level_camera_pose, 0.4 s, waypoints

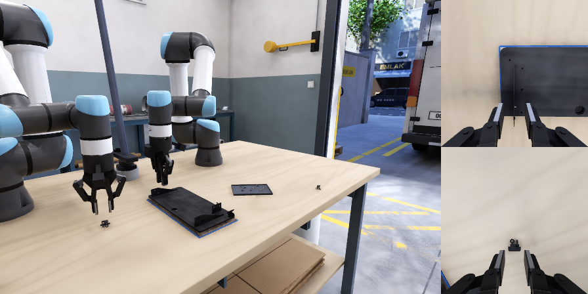R -328 309 651, -1 100 0, -92 -1 -40, 28. L -206 298 843, -2 100 1, 65 2 -76, 30. Camera 379, 0 22 98, 100 0 0
R418577413499600500408499460028 L448574461498600501565502424030

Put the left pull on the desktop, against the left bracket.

R418586413500600499408500460028
